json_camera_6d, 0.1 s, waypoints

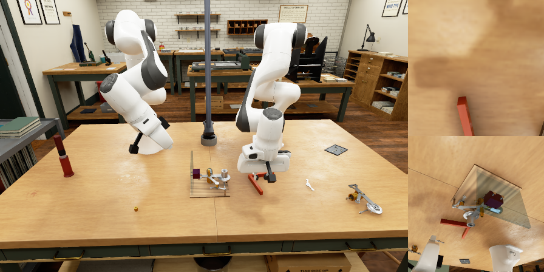R -140 23 842, 48 63 61, -52 -36 78, 46. L 233 167 949, -2 88 48, -100 2 -9, 28. Camera 674, -1 -90 -43
{"right": {"position": [-0.140, 0.023, 0.842], "rotation": [-0.708, 0.689, -0.156, -0.518, -0.356, 0.778], "gripper": 0.046}, "left": {"position": [0.233, 0.167, 0.949], "rotation": [0.086, 0.477, -0.875, -0.996, 0.020, -0.087], "gripper": 0.028}}

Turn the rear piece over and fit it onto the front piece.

{"right": {"position": [-0.051, -0.010, 0.838], "rotation": [-0.452, 0.882, -0.134, -0.614, -0.198, 0.764], "gripper": 0.046}, "left": {"position": [0.323, 0.179, 0.922], "rotation": [0.094, 0.478, -0.873, -0.995, 0.025, -0.093], "gripper": 0.028}}
